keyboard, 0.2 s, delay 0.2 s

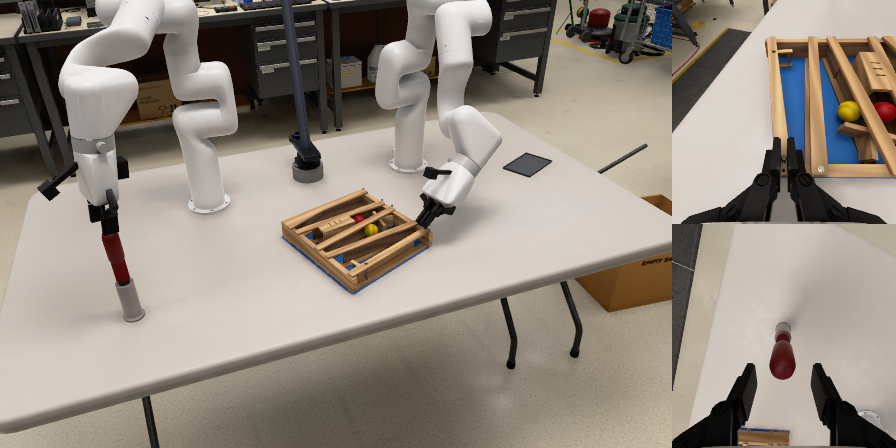R -493 571 956, -11 99 -9, -65 0 76, 58. L 202 745 1198, -63 62 -46, -59 0 81, 6. Camera 833, -2 53 85, 100 4 0

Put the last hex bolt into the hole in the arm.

L> d1 x6
